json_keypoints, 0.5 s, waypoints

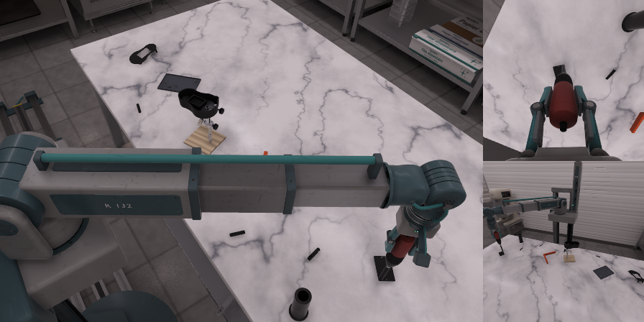R 671 -417 184, 1 0 -100, -71 70 -1, 37. Base. Camera 141 -568 972, 36 54 -76, 83 -56 0
{"arm": {"points": [669.4, -416.8, 303.6, 691.0, -436.7, 183.8, 650.5, -396.6, 183.4]}, "base": [0.0, 0.0, 0.000]}

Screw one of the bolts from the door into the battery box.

{"arm": {"points": [670.9, -414.9, 328.9, 680.0, -421.7, 209.0, 665.0, -407.0, 208.9]}, "base": [0.0, 0.2, 0.000]}
